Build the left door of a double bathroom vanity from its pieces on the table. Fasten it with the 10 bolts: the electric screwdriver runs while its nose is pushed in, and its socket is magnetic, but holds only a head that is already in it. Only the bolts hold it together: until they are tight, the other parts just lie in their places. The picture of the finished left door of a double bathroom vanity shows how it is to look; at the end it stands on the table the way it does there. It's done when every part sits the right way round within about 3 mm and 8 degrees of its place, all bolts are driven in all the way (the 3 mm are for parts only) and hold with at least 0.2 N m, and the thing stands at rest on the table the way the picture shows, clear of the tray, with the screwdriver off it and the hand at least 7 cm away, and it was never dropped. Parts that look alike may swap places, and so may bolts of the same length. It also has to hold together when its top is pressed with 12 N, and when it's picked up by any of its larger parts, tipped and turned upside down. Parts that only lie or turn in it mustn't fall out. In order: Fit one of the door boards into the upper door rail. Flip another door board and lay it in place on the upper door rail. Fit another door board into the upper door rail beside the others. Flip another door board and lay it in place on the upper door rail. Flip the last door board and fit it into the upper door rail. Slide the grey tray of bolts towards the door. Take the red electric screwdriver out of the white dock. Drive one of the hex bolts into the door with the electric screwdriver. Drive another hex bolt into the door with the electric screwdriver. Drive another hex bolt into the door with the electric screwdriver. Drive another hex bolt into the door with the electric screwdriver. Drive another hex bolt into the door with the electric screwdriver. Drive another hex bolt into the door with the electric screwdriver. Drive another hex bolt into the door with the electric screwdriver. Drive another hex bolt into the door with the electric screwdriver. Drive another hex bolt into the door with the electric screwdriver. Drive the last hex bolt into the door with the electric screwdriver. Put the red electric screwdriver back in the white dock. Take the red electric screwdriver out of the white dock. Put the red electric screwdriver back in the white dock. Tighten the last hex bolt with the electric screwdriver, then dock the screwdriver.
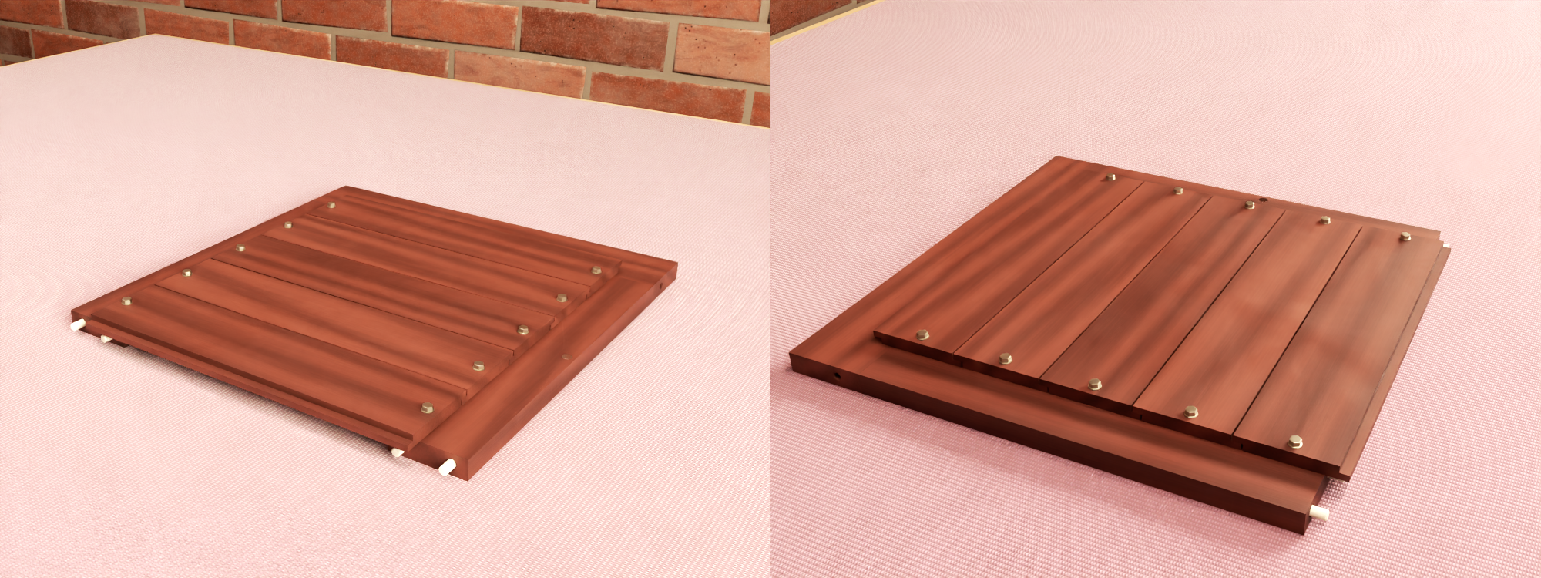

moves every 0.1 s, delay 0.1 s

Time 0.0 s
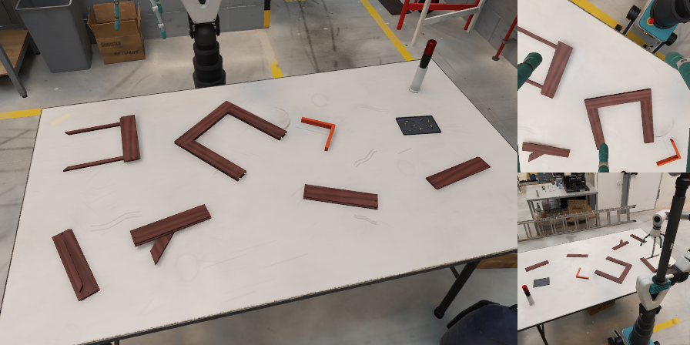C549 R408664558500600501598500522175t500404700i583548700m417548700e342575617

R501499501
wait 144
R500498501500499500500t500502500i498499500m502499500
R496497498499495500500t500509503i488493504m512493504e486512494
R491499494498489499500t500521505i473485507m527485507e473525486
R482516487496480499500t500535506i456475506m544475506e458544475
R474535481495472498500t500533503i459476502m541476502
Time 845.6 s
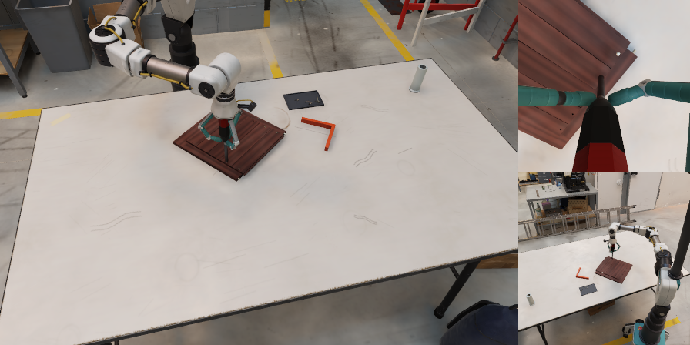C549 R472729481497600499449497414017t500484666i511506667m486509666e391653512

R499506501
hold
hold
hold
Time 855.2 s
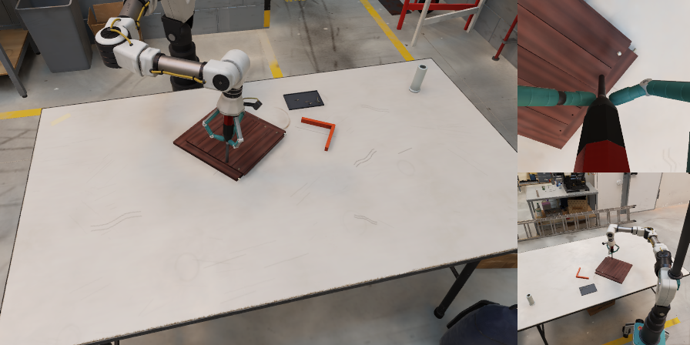C549 R474730484486598485451480415018t500484666i513506666m487508666e398655512

R511502515482500512500
R510501514483500512500
R507496511486500509500m511485489
R505491509490500506500
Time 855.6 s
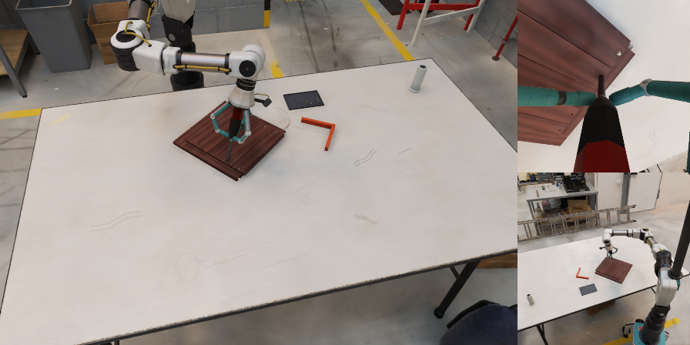C549 R476731487474592470454461420018t500484666i512506666m487508666e405657512

R505486509494502502500t500513493m512485488
R508486514498504498500t500514492
R516488526500509494500i493498496
R524490537502513491500
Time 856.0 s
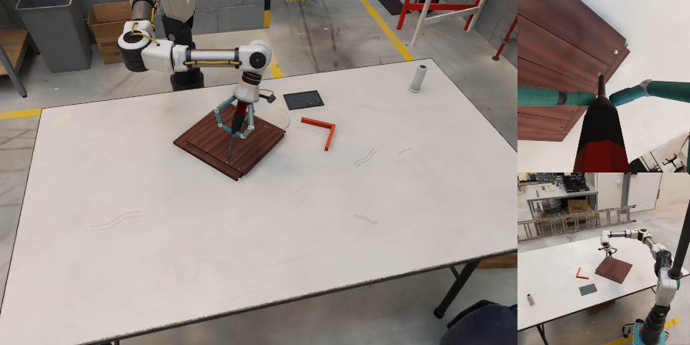C549 R478727489471589465453455424018t500484666i512507666m486508667e410657512

R530491546502516490500
R533492550503518489500
R534494551504519489500
R535494551504520489500
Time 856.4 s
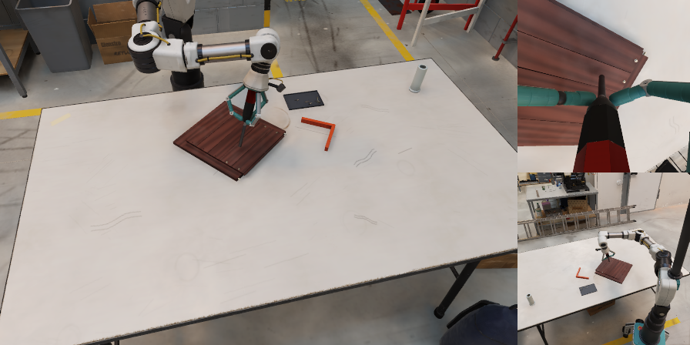C549 R489726503476593471436462433018t500484666i512507666m486508667e417659513

R535494551505520489500e528504507
R535494551505520489500e528498506
R534494552505520490500
R532494552505520490500
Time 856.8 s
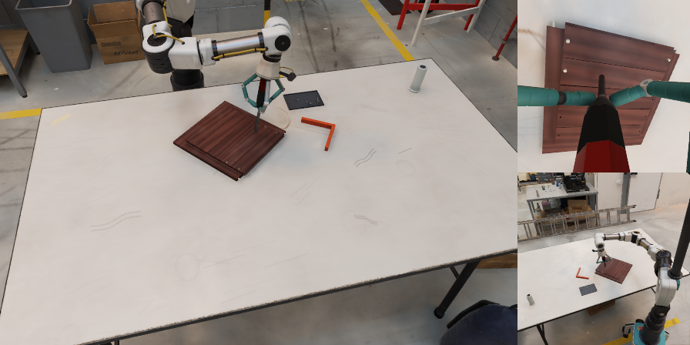C549 R501725519482596480419474448018t500484666i512507666m486508667e427660515

R533494552505521491500
R533494551506521491500
R534494551506521492500
R534495551507520492500
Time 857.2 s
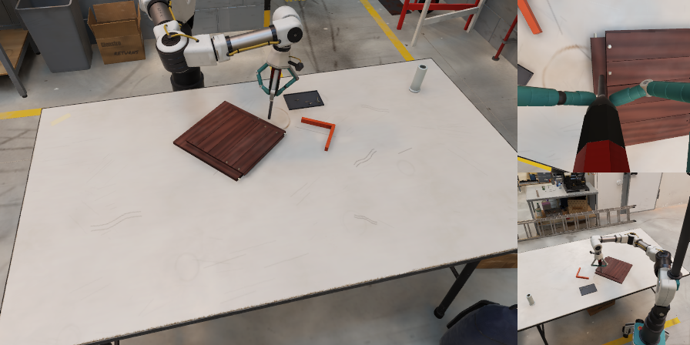C549 R513724536488599488407485467018t500484666i512507666m486508667e437661517

R534495551507520493500i494497497
R533496551507520494500
R532498549506520495500i494497496
R531500546504519496500
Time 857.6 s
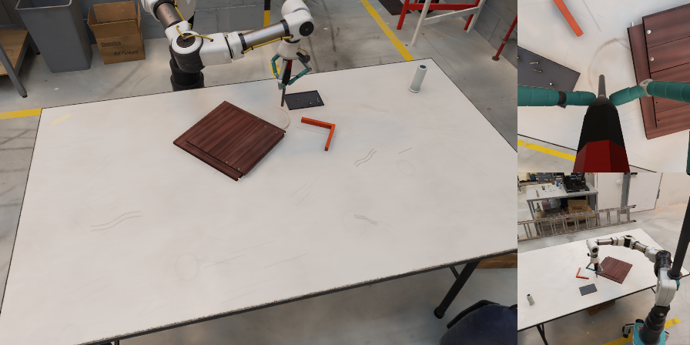C549 R525723552493600497401493488018t500484666i512507667m486508667e447664522

R529504543503517497500m513485488
R527505540501515498500
R525507537501513499500
R521506533500511499500
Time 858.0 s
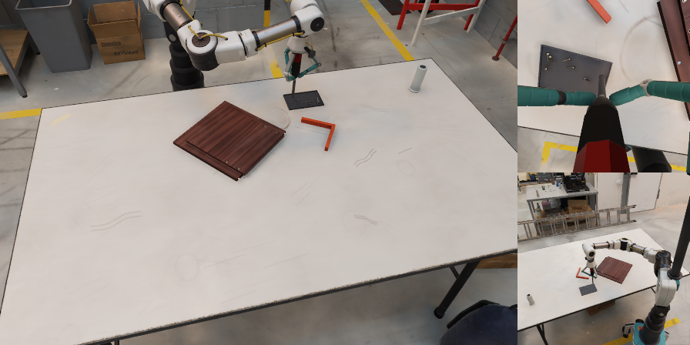C549 R535725566496600501400496507018t500484666i512507666m486507667e457667528

R514504523500508499500
hold
hold
hold
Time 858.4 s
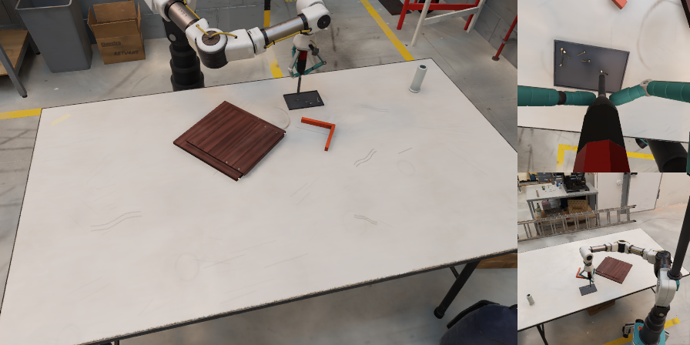C549 R540727573497600502401497516018t500484666i512507666m486507667e463669533

Ri494496496
hold
hold
hold
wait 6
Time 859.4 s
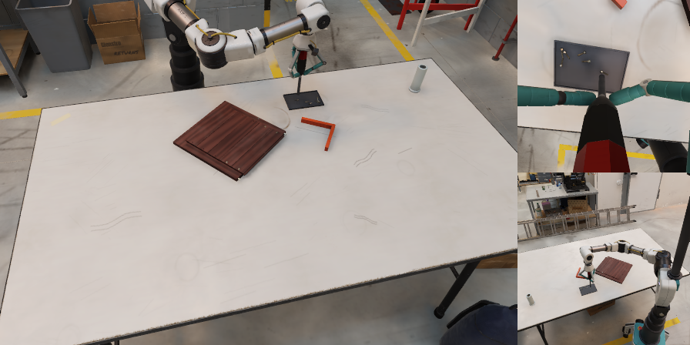C549 R540727573497600502401497516018t500484666i513506667m486507667e463669533

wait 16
Ri494496496
hold
hold
hold
R500500501
R500506500
R500512500
R500514500
R500512500
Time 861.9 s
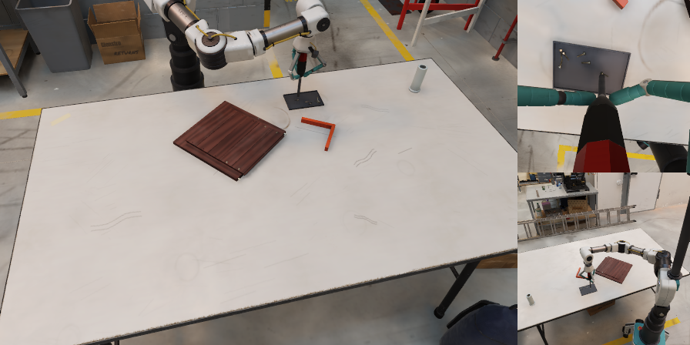C549 R540730572497600502401497516018t500484666i513506667m486507667e463670533

R500509500
R499506501
hold
hold
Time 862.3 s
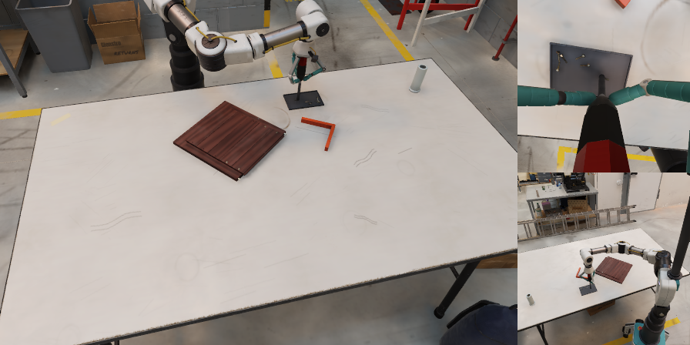C549 R540733572497600502401497516018t500484666i513506666m486507666e462671533

hold
hold
hold
hold
hold
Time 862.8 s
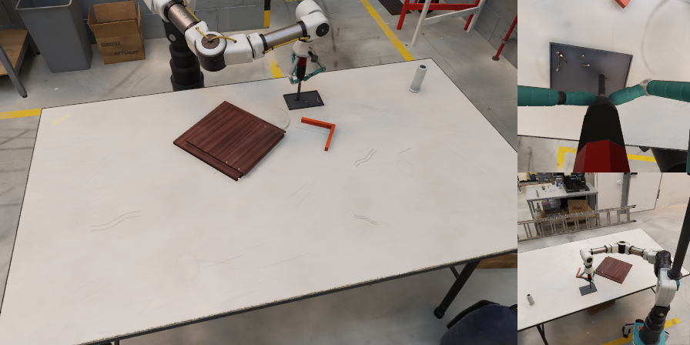C549 R540733572497600502401497516018t500484666i513506666m486507666e462671533

hold
R499499501500499500500
R499499500500494500500
R497498499500486500500
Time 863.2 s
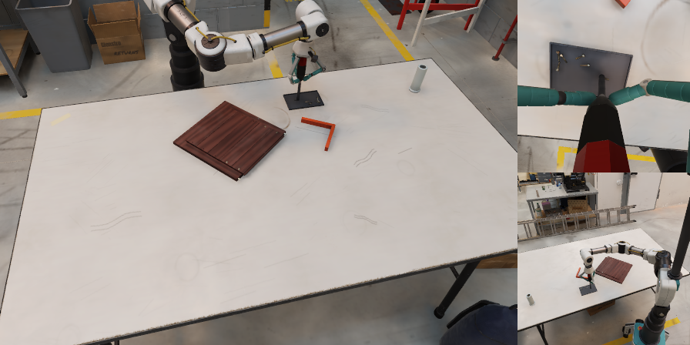C549 R540733572497600502401497515018t500484666i513506666m486507666e462671533

R496498498500479500500
R495499497500476500500
R495498497500475499500
R495498497500475499500
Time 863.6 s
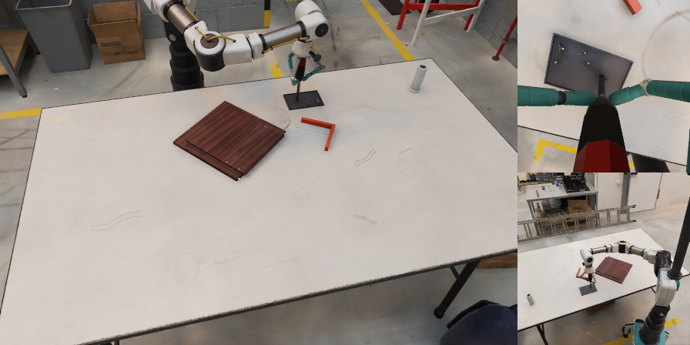C549 R539733571497600501400497494018t500484666i513506666m486507666e462671532

R496499498500475500500i494495496
R496499498500474500500
R496499498500474500500
R496498497500475500500i494496496
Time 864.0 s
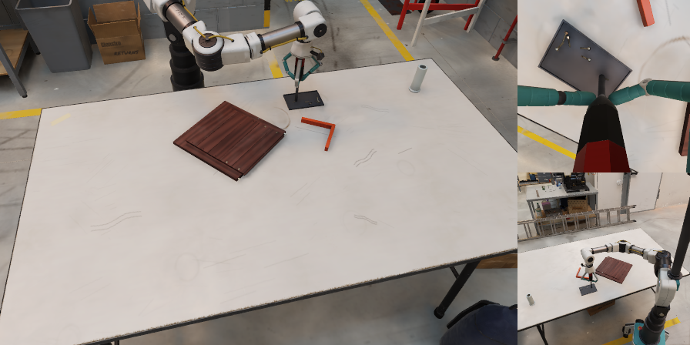C549 R538733570497600501407498463018t500484666i513506666m486507666e460670531

R495498497499475500500
R496498497499475500500
R496499497499475500500
R496499497500475500500
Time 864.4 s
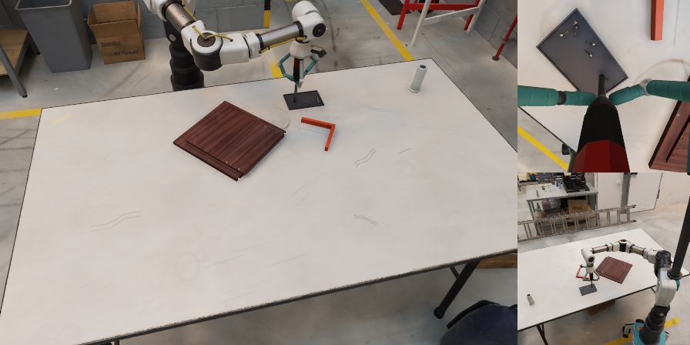C549 R536733568497600499419497441018t500484666i513506666m486507666e459669530

R495498498500475500500
R495498498500475500500
R495499498500474500500
R495499497500474500500
